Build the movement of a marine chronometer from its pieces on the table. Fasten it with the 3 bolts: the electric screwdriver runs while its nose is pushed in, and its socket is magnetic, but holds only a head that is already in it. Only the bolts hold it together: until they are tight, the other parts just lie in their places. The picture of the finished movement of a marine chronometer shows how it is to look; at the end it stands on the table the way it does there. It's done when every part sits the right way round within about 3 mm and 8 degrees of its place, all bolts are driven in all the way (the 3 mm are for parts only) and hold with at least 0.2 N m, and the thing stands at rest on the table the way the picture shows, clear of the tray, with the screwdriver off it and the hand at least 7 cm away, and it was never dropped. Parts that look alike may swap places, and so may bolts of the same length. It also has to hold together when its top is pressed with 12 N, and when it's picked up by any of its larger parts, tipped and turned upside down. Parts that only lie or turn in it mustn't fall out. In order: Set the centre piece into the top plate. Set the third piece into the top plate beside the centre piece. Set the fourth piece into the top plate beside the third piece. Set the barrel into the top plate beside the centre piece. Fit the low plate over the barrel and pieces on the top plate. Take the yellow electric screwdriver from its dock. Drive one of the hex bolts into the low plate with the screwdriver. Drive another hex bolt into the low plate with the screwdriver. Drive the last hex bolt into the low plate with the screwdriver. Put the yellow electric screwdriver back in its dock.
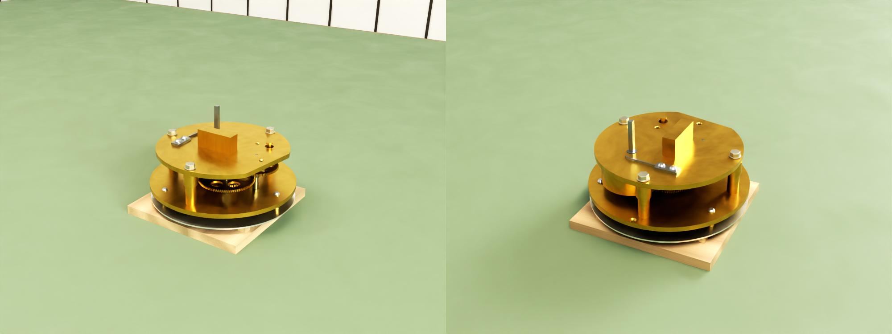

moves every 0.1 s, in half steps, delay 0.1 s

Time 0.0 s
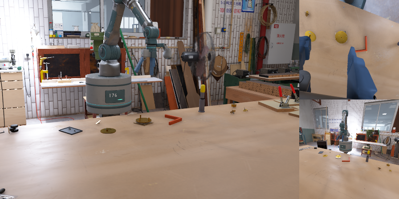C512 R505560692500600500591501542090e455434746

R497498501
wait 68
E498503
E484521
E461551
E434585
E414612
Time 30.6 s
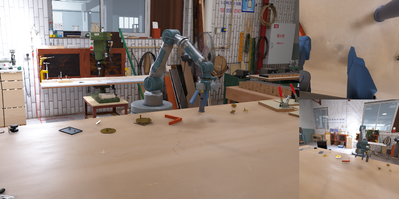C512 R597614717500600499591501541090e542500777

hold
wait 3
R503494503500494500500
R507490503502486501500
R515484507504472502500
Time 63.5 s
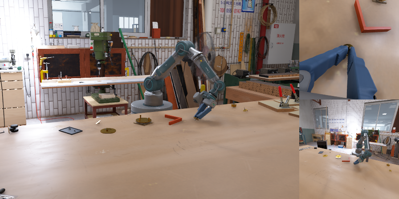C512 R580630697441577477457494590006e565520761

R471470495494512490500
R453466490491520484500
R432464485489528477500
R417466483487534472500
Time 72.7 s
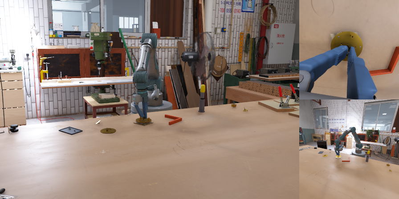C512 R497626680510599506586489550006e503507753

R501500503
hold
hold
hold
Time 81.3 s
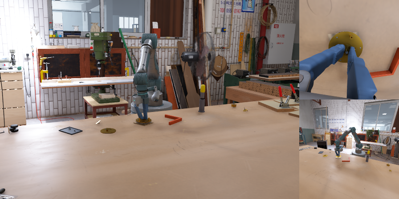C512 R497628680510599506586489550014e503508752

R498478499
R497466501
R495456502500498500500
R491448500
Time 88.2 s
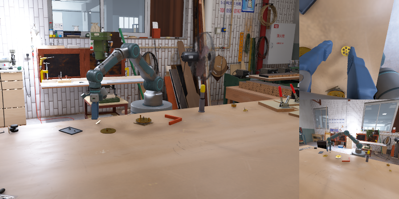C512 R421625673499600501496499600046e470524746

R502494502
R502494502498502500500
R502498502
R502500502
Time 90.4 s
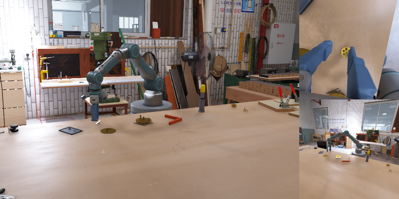C512 R421628673500600500497500600046e470525746

R502508494500490500500
R502502494500480500500
R500498494500472500500
R500496496500468500500
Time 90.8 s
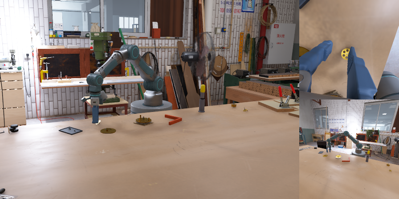C512 R421630671500600500486500599046e469527744

R501498496500466500500
R503498497500466500500
R503496497498466499500
R503496497498466499500
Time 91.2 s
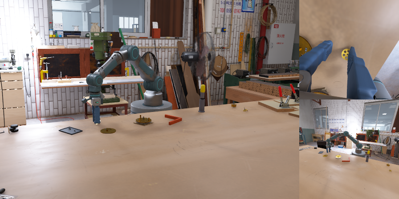C512 R422630670500600501462499593046e469528743

R503496497500468500500
R504496497500470500500
R502492501499474502500
R496478509499484502500
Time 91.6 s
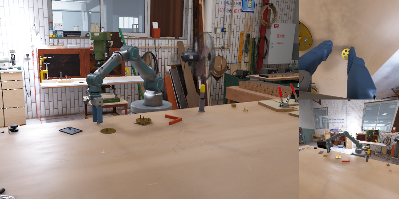C512 R422630669500600500442500581046e469528742

R491466516
R487468520
R488476518
R493486512
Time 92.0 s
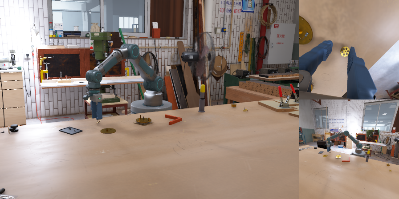C512 R420625672499600500438500578046e469526745

hold
hold
hold
hold
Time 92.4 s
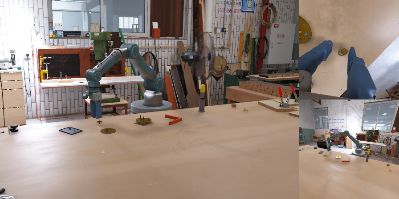C512 R419624672500600500438500578046e469525746

hold
hold
hold
hold
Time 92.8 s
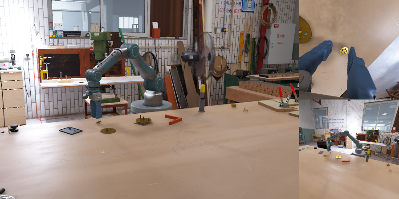C512 R419624672499600500438500578046e469525746

hold
hold
hold
hold
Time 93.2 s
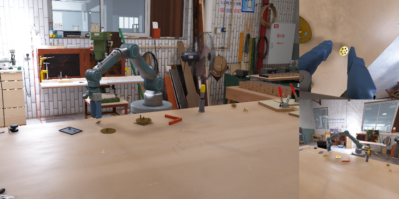C512 R419624672499600500438500578046e469525746

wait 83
R502496504498506496500
R503494505498514493500
R505494506495524486500
R510494507494534481500
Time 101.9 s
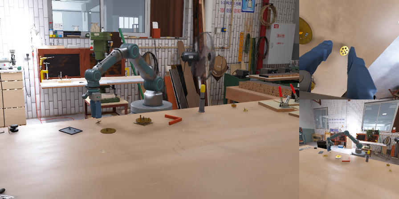C512 R419623673502600499442502581046e468525746

R510494510495544475500
R514494508496550469500
R514494508497552467500
R516494509500552465500
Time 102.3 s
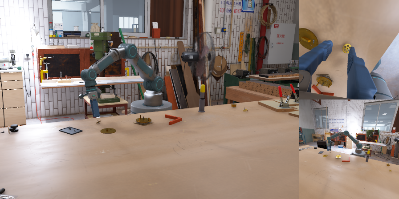C512 R422623674518598492471513595046e464525749

R515494510502552465500
R516494511504550464500
R514494511508548461500
R513494509510546461500
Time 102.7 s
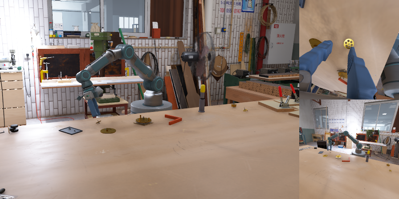C512 R425622676538591483512513598046e459527752

R512496508511544462500
R513500508512540464500
R513504506511530471500
R509508504508522479500
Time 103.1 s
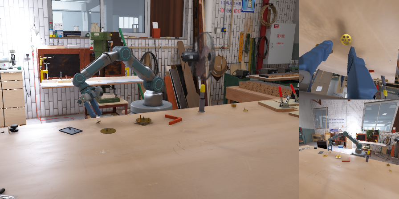C512 R427622677555580475545497589046e454530753

R507508502504512487500
R504506501502506494500
hold
hold
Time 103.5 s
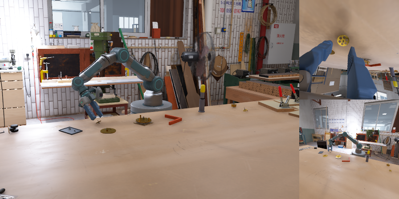C512 R429624677560575472554488583046e452533753

R501498503
hold
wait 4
R504500502
R503504502
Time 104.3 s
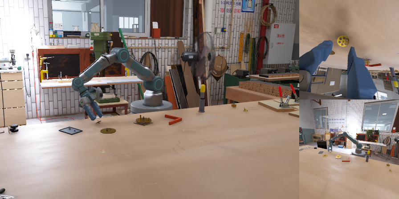C512 R429625677560575472554488583046e451533753

R504510500
R507516499
R508518498
R508516498
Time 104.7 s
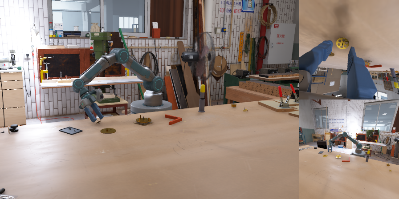C512 R430628676560575472554488583046e451534752

R505510498
R503506499
R501504498
hold
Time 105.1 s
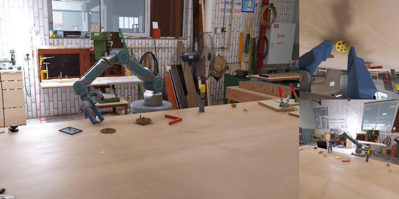C512 R431631676560575472554488583046e451535751

R502498501
hold
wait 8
R502498501501500498484
hold
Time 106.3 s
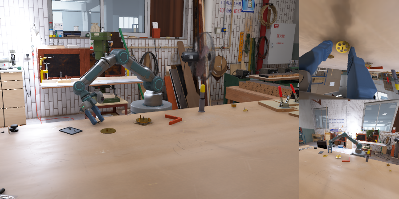C512 R431631675560575472554488583046e451535751

hold
hold
R501496503
hold
R501496503498500499492
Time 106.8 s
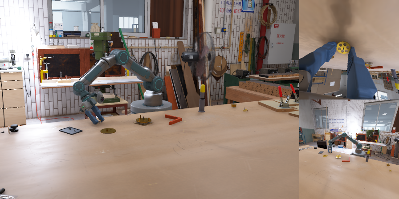C512 R431631675561575472554487583036e451536751

hold
R501498503
hold
hold
